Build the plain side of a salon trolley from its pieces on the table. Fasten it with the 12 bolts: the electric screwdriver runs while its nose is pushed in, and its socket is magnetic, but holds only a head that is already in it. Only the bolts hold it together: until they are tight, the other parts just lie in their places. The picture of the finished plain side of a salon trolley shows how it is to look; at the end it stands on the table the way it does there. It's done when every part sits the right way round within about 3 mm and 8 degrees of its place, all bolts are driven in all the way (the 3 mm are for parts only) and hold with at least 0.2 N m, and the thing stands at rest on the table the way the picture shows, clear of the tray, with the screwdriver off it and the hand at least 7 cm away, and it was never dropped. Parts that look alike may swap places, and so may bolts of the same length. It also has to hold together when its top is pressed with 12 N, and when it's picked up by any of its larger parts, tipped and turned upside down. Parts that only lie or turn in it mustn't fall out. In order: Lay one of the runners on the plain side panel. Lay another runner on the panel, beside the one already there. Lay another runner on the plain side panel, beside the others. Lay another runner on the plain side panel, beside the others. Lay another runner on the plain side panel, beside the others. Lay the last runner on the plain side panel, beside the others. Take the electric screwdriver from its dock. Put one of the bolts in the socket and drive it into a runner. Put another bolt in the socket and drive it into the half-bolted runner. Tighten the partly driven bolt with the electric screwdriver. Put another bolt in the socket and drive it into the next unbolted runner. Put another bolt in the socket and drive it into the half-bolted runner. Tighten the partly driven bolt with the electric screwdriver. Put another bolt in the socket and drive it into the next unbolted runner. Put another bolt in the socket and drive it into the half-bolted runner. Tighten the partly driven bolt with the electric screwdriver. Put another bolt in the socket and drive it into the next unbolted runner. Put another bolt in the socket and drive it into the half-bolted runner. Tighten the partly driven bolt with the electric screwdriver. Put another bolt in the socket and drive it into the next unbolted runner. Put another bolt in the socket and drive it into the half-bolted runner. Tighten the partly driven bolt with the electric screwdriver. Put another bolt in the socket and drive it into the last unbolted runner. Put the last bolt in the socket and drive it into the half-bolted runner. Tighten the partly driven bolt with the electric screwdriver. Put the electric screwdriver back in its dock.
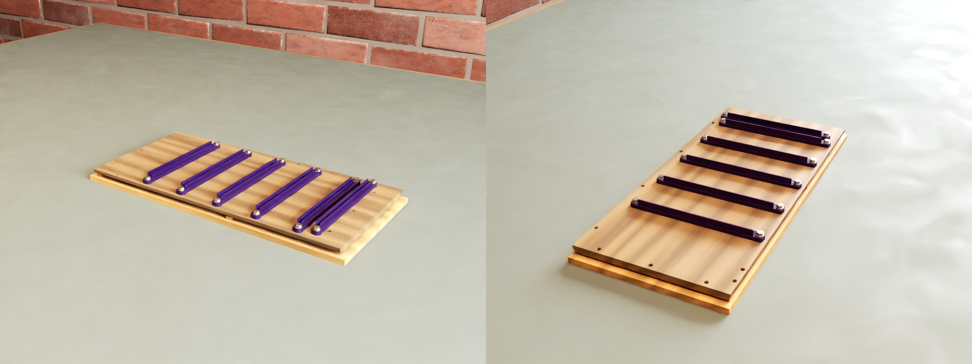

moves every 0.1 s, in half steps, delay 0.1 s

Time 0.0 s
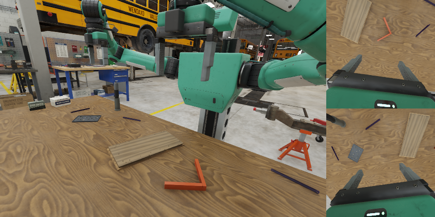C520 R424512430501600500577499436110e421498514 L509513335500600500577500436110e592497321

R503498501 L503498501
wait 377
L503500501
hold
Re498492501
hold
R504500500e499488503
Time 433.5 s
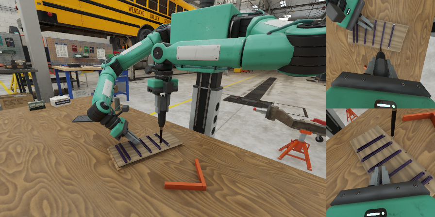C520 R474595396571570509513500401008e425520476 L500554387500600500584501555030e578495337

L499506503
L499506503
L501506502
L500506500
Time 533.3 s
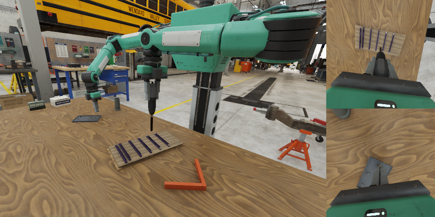C520 R400588467515599502567491427002e409483541 L486540395500600500583500556030e559487342

R582494434510518464500 L445454538
R582490434510518464500 L458462529
R582490434511518464500 L474474519
R582490434514516464500 L489486510
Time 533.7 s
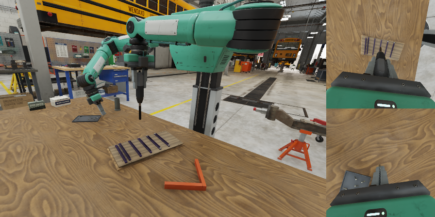C520 R418586452542591505552481417002e406488526 L474532402500600500583500556030e548483347

R578488436515514466500e499530425
R579486438515514466500
R579486438517514465500
R578486436517514465500
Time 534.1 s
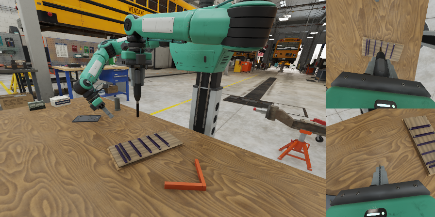C520 R433584440562578509539479410002e407493515 L473531402500600500583501556030e548483347

R574486433517514465500e517540423
R575486435518512465500
R574484436519510466500
R575484435521510465500
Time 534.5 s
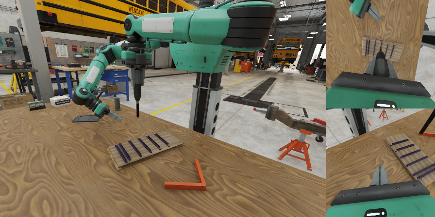C520 R451581423584553511523484404002e412505495 L473531402500600500583501556030e548483347

R574486431521508465500
R573488434520506468500e547546418
R571488439521506470500
R554488454516504477500
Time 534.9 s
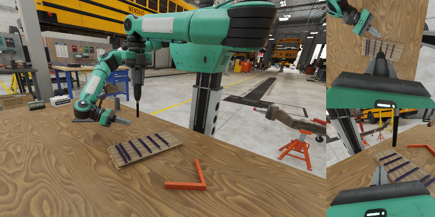C520 R464579410594531513516494401002e419513482 L473531402500600500583501556030e548483347

R536492474510502484500
R521494488
R510496497501502497500
R503498501
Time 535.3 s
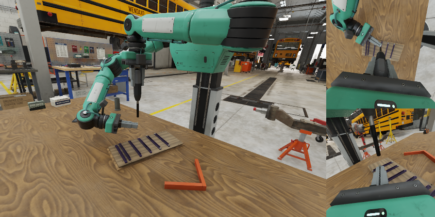C520 R473577403598517514514500401002e425518474 L473531402500600500583501556030e548483347

hold
hold
hold
hold
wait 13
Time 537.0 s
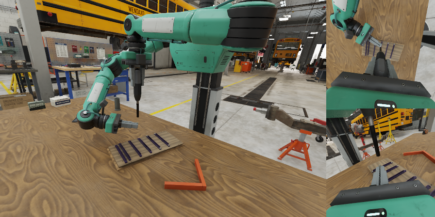C520 R473577403598517513513500401002e425519475 L473531402500600500583501556030e548483347

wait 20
L502508504
L502522504
L502526504
L501522502
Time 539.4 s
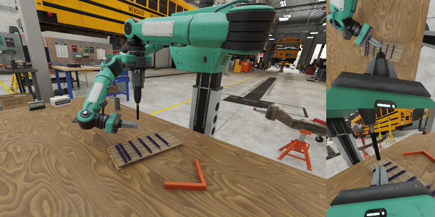C520 R473577403598517513513500401002e425519475 L473535403500600500583501556030e547485347

L501514502
L503508501
L502502499
L501498497
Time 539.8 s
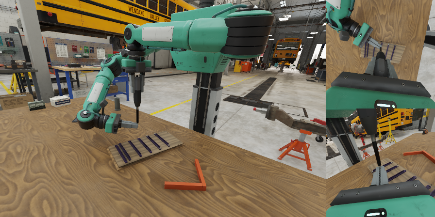C520 R473578403598517513513500401002e425519475 L473538403500600500583501555030e548487348

R501496502
L504498500
L508498503498494501500
L506498504497486499500
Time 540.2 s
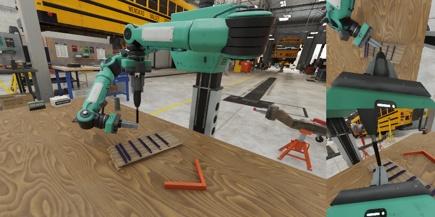C520 R473577403598517513513500401002e425518475 L473538403499600500582501557030e548487347

L504498505499476498500
L502498504499468498500
L501498502501464497500
L499498498502460499500
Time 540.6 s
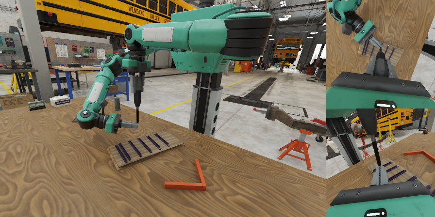C520 R473577403598517513513500401002e425518475 L473538403499600499570501571030e548488348

L501498497500460500500
L501500497500460500500
L504500498500466500500
L504498500498476501500
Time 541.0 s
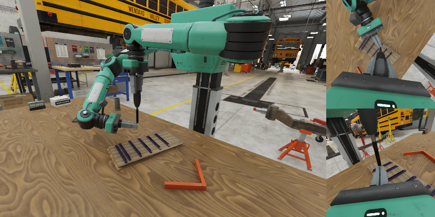C520 R473578403598517513513500401002e425518475 L472538403500600500545500589030e548489348

L505498502498506501500
L503498501500538500500
L503498501499558498500
L503500501498566501500
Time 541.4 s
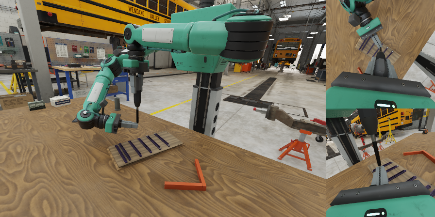C520 R473578403598517513513500401002e425518475 L472538403500600500562500579030e548488348

L504500500498568501500
L504498500500568500500
L504498500499568498500
L503498501497568499500
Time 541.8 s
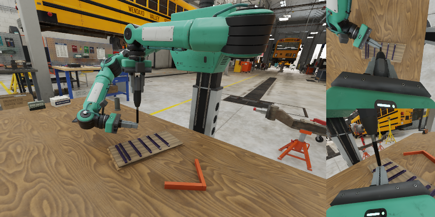C520 R473577403598517513513500401002e425518475 L473538403499600500593501537030e548486347

L503498501498564501500
L503496501500558500500
L504496500499532498500
L504496500499500498500
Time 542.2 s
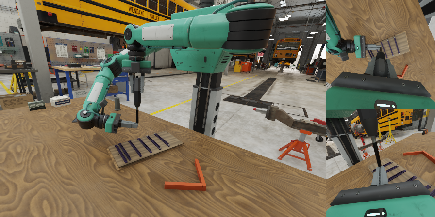C520 R473577403598517513513500401001e425518475 L473538403499600500600501500030e548484347

L504498500500480500500
L503498501500472500500
R503498501 L503498501499480498500
hold
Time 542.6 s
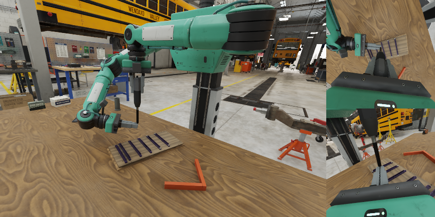C520 R473577403598517513513500401001e425518475 L473539403500600500599500514030e548485347

hold
hold
hold
hold
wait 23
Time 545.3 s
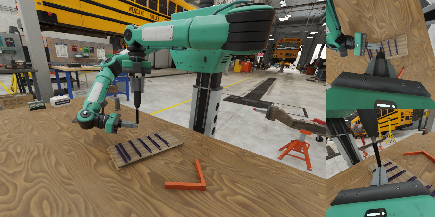C520 R473577403598517513513500401001e425518475 L473539403500600500599500515030e548485347

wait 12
R503498501500500500515
hold
hold
hold
hold
hold
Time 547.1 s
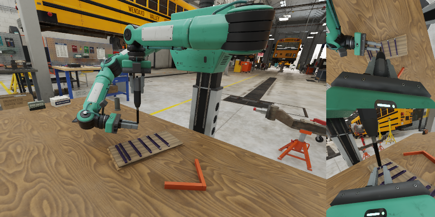C520 R473577403598517513513500401016e425519475 L473539403500600500599500515030e547485347

R498498501
R484496499
R471496496500500504500 L504498498
R475508490498500519500 L509504491500494500500
R489520485495500536500 L519510480500488500500
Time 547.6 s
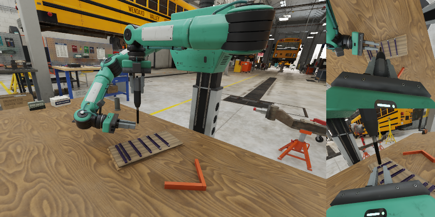C520 R469577402598518513513501401016e425518474 L473539403500600500599500515030e548485347

R508530485491500546500 L533520462500480500500
R524538486491500551495e483458488 L544528448500472500500
R530538484494500552500 L548532442500468500500
R525534483492500548500 L546532443498468501500
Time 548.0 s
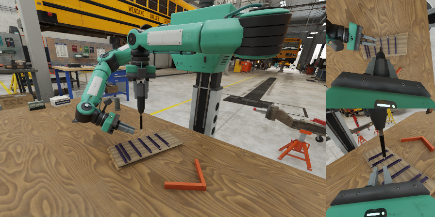C520 R471585398585552511513500401011e420507472 L480545393500600500595500532030e560488342

R519536489495500536500 L543532446500470500500
R512536497497500521500 L537528453500474500500
R504530500 L527518465500480500500
R502520504499500503503 L517510481500488500500
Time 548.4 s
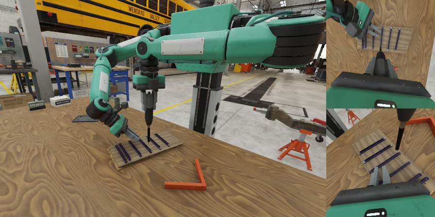C520 R474593396571570510513500401011e421505469 L488551383500600500586500550030e570491339

R502510504 L507502492
R502502504500500500495
hold
hold
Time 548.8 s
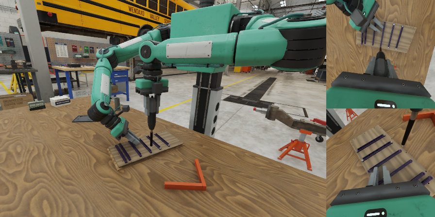C520 R474595396570571509513500401009e421507469 L490553380500600500584500555030e573492338

hold
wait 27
L501498502
L501502502
L502506504
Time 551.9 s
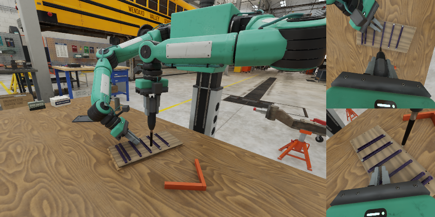C520 R474595396570571509513500401008e421507469 L490554380500600500584500555030e573492338

L501506502
L501506502
L501506502
L501506502
